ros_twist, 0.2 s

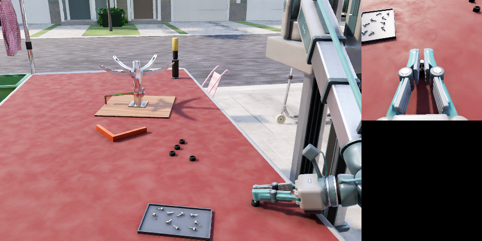R 480 588 33, 83 -50 -25, -52 -86 0, 6. Base. Camera 783 1169 456, -19 -91 -36, -98 20 0

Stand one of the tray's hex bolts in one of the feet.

twist: {linear: {x: 0.000, y: 0.000, z: -0.005}, angular: {x: 0.00, y: 0.00, z: 0.00}}
gripper: {position: 0.000}
cmd_vel: {linear: {x: 0.000, y: 0.000}, angular: {z: 0.00}}
